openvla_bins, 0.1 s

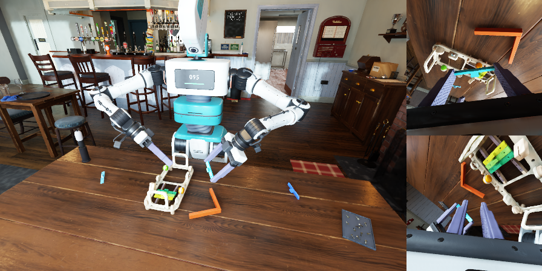R -143 111 805, 69 70 20, -26 -2 97, 30. L 32 144 818, -61 65 46, 24 70 -68, 91. Base. Camera 644, 1 -89 -45

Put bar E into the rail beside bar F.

129 122 129 151 152 134 69 112 127 130 110 144 147 161 128 128 128
